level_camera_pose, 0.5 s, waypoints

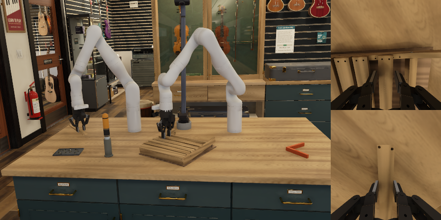R -565 569 1886, 1 100 0, -82 1 -57, 31. L -17 556 1672, -3 100 2, 66 1 75, 40. Camera 633, -1 24 97, 100 4 0
R359642721501600500418501443031 L496639668497600502566501575040

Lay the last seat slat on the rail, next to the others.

R369628711515599498405514472022 L496639668496600501566501575039
